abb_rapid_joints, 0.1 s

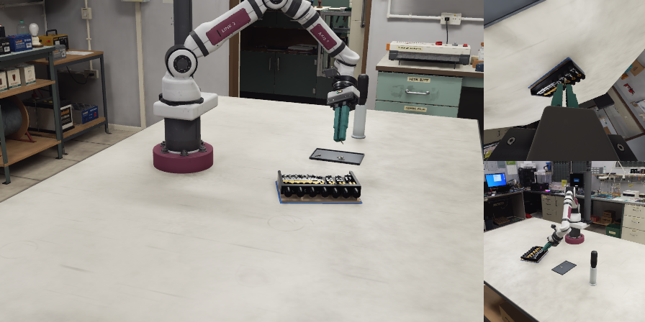R joints -31 50 85 -66 85 -35, 426 74 109, 10 -68 -72, 88 -27 38, 6. Camera 661 -1350 532, -32 89 -33, 94 34 1
MoveAbsJ [-30.7,49.8,85.0,-66.5,84.8,-35.2], vmax, fine, tool0;
g_MoveTo 6.0;

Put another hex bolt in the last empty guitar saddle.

MoveAbsJ [-28.1,60.2,75.4,-79.9,101.0,-50.6], vmax, fine, tool0;
g_MoveTo 0.0;
